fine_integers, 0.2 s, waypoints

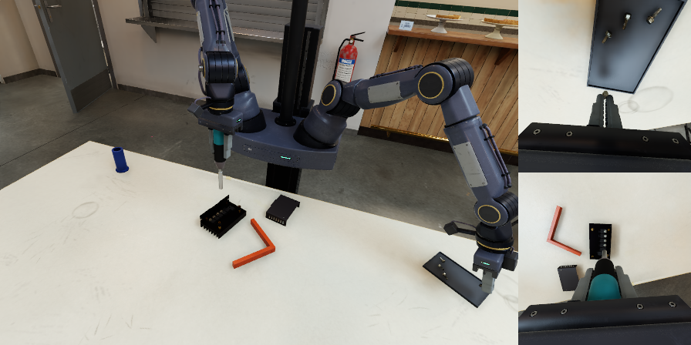R 422 -77 1011, 2 0 -100, -18 -98 0, 33. L 440 666 812, 17 30 -94, -87 49 0, 3. Base. Camera 1037 223 1420, -78 -24 -57, -33 94 6
42205,-7687,101106,-31264,2861,-369,3325,43950,66641,81173,-14204,24417,2547,284,0,0,0

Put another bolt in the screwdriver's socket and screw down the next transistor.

42196,-7702,101202,-31251,2861,-373,19,44017,65577,81552,-14301,24574,2385,0,-2,9,0
